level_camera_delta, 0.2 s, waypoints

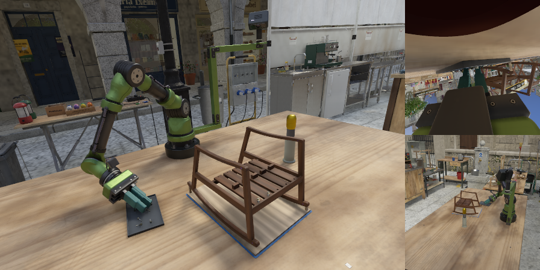R -210 393 507, 77 50 -39, 45 0 89, 14. Camera 416, -3 35 94, 100 9 0

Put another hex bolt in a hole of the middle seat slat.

R499503500500500500500
